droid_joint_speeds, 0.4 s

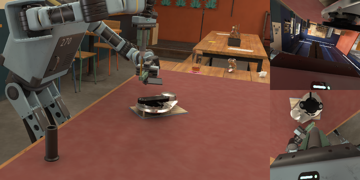R joints 127 15 -84 86 101 -100 103, 501 -33 319, 1 -1 -100, -51 -86 0, 31. L joints 69 30 -60 89 126 -44 102, 502 -17 147, -1 -99 -17, 100 -1 0, 2. Torso joints 425. Base. Camera 907 -1447 532, -28 92 -29, 95 31 6

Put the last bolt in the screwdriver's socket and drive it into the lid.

[0.00, 0.00, 0.00, 0.00, 0.00, 0.00, 0.00, 0.81, 0.03, -0.01, -0.02, 0.03, -0.03, 0.03, 0.06, 1.00, 0.000, 0.000, 0.000, 0.000]
